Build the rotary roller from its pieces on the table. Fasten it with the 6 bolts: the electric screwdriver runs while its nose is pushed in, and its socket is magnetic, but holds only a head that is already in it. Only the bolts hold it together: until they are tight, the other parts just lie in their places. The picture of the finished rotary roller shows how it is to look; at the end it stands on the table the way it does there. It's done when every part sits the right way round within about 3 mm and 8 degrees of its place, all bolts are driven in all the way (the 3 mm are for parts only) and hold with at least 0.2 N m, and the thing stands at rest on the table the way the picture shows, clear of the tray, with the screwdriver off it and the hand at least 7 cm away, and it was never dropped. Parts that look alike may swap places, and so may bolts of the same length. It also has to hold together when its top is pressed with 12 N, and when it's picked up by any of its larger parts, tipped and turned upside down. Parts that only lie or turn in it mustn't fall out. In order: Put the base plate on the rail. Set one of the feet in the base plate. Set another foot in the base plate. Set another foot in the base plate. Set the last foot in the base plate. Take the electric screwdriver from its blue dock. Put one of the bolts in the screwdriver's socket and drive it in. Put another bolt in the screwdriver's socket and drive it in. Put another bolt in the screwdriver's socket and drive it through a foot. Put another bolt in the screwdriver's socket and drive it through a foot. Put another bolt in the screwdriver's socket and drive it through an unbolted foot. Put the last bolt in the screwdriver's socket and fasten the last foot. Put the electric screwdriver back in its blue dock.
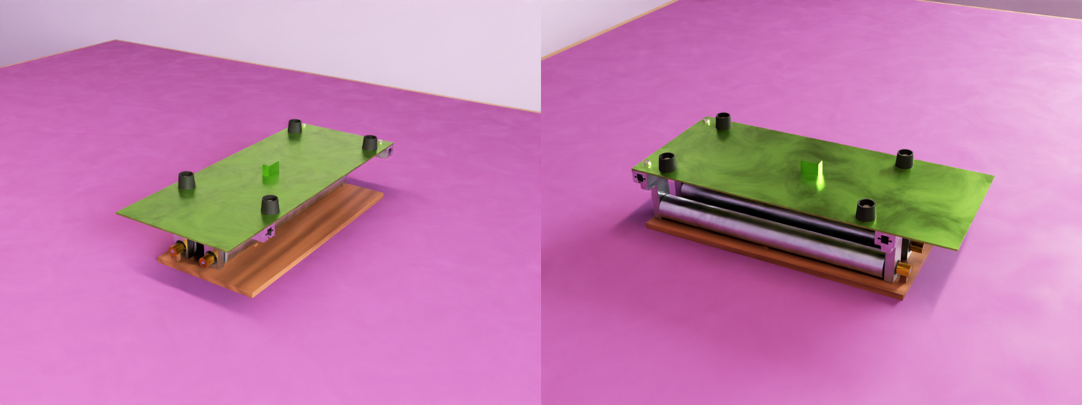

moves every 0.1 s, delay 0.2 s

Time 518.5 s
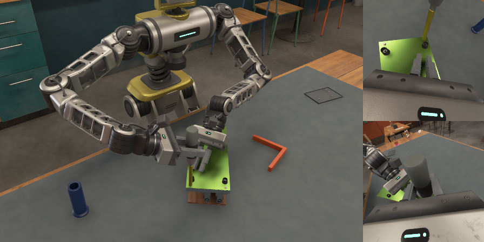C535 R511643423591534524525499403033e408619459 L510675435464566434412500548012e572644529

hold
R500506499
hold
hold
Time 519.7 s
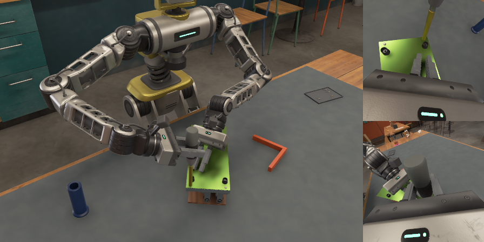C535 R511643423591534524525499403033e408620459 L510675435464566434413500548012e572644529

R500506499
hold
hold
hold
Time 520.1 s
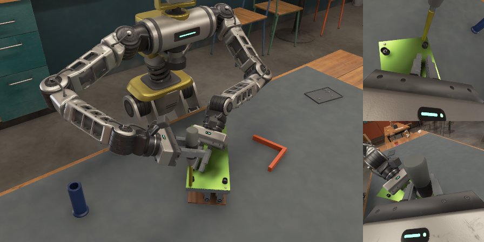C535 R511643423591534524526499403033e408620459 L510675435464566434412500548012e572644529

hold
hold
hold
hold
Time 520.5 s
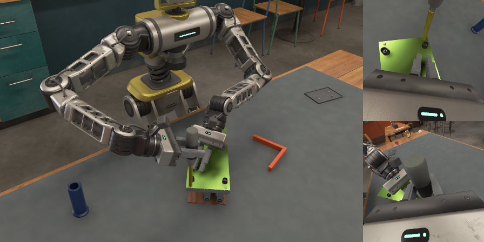C535 R511643423591534524526499403033e408620459 L510675435464566434413500548012e572644529

hold
hold
hold
hold
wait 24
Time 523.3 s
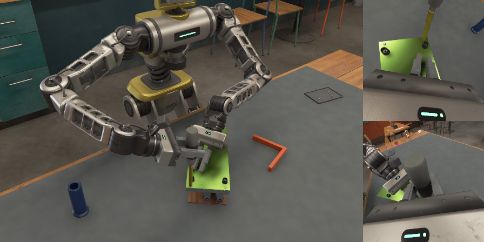C535 R511643423591534524525499403033e408620459 L510675435464566434413500548012e572644529

hold
hold
hold
hold
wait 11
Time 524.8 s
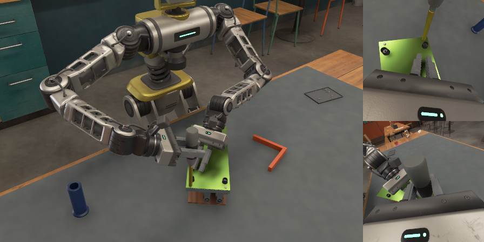C535 R511643423591534524525499403033e408620459 L510675435464566434412500548012e572644529

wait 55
R500506500
hold
hold
hold
hold
hold
hold
hold
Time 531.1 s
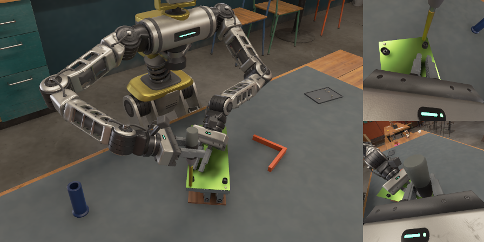C535 R511643423591534524525499403033e408620459 L510675435464566434412500548012e572644529

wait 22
R500506499
hold
hold
hold
hold
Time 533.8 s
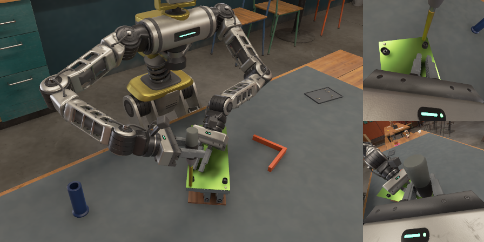C535 R511643423591534524525499403033e408620459 L510675435464566434412500548012e572644529

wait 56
R500505500
R500502500
R500499500
R499495500
R499489500
R499480500 L502505500
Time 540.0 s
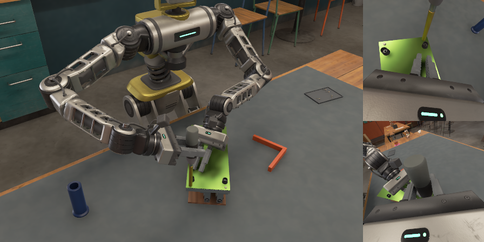C535 R511642423591534524526499403033e408619459 L510675435464566434413500548012e572644529

R500473500 L502501501
R501473500 L502495501
R500475500 L502486502
R500478500 L505479505501499501503
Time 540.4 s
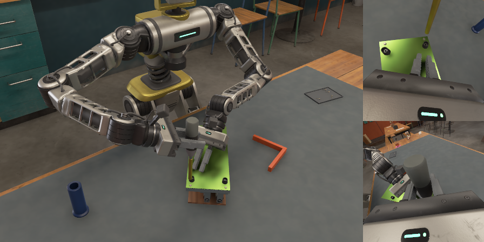C535 R511634423591535524526500403033e407617459 L510675435464567435412500548012e572644528

R500484500 L512480511504497502500
R500490500 L520486519506496504496
R500495500 L528494527508495505500
L534502534510494506500
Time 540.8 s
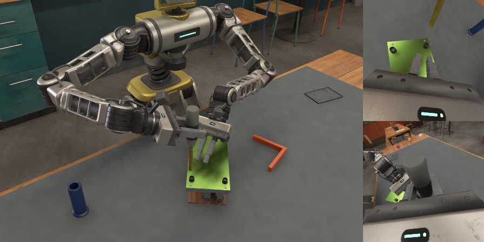C535 R511626423591534524526500403033e408615458 L514667438465569436411497546014e576641529

L537505536511493507500
L538506537512492507500
L538507537512492506500
L538508537512492506500
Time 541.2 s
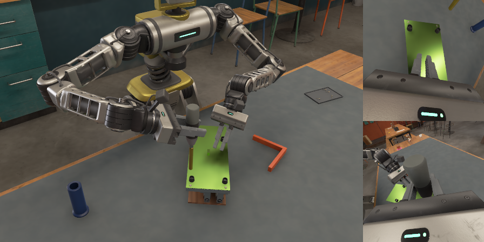C535 R511625423591534524526500403033e408615458 L529667452464574443408483535011e587642539

L538507538512491506500
L539506538512491506500
L539506538512491505500
L539507538512491505503
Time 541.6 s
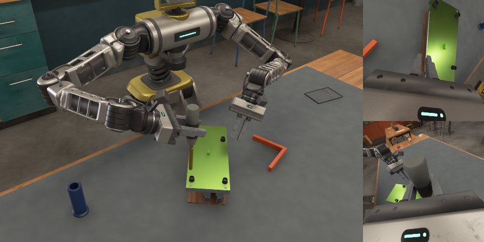C535 R511625423591534524526500403033e408615458 L546670468464580452407470519011e598642553

L540508538512491505500
L541508538512491504496
L540508538512490503500
L539507537512490503500
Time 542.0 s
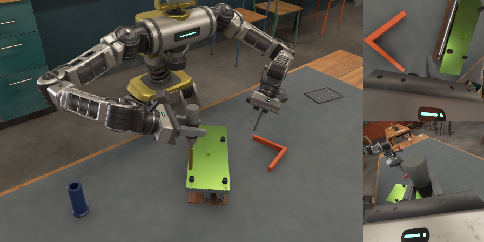C535 R511625423591534524526500403033e408615458 L563673483464585462408462501014e605640569

L539507537511490503500
L539507538511490503500
L540507539512490503500
L541506539512490502500
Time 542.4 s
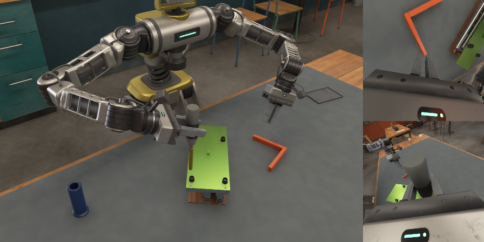C535 R511625423591534524526500403033e408615458 L581676499466589471411460480010e609635584

L540506539511490502500
L539506538511490502503
L539506538511490501500
L539506537511489500496
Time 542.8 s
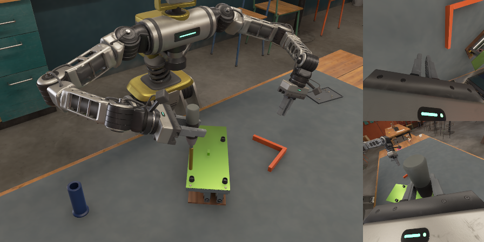C535 R511625423591534524526500403033e408615458 L598678515466592481417462460011e610629596

L540506537511489500500
L540506538511489500500
L540506539512489499505
L540505539511489499500
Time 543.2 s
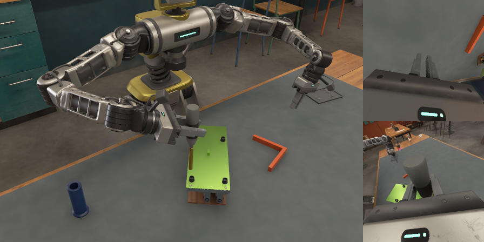C535 R511625423591534524526500403033e408615458 L616681531468594491425469442013e610625603

L541505538511489499500
L541505538511489498500
L540505538511490498500
L538505538510490497500
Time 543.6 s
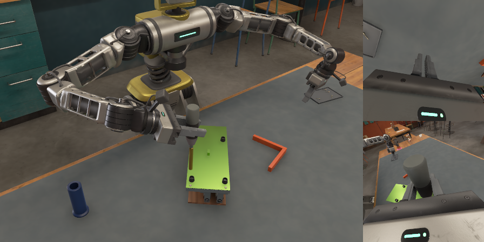C535 R511625423591534524526500403033e408615458 L636683549470595503437483424008e610623606

L535508535510490497500
L531510531509492498500
L523512522506494498500
L514512514504496498500
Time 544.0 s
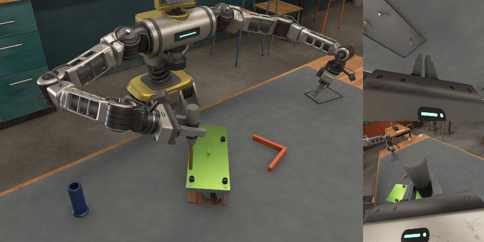C535 R511625423591534524526500403033e408615458 L650686563472595511448494415008e610623604

L506511507
L502508502501500499500
hold
L500501499
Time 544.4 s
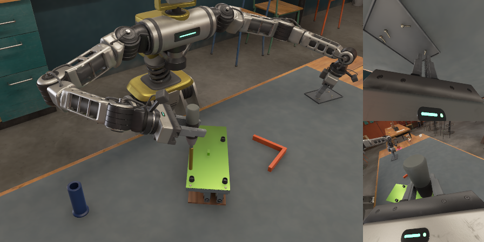C535 R511625423591534524526500403033e408615458 L655690568473595514452499412008e611625600

hold
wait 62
L499501500
L498502500
L498503500499499499500
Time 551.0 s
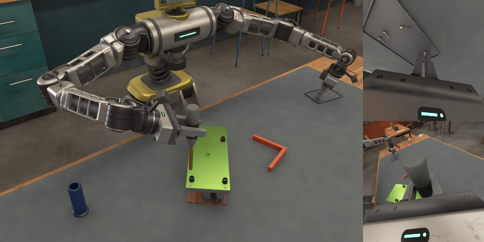C535 R511625423591534524526500403033e408615458 L655691568473595515452500412008e611625599

L498504500
L499504500
hold
L500502500
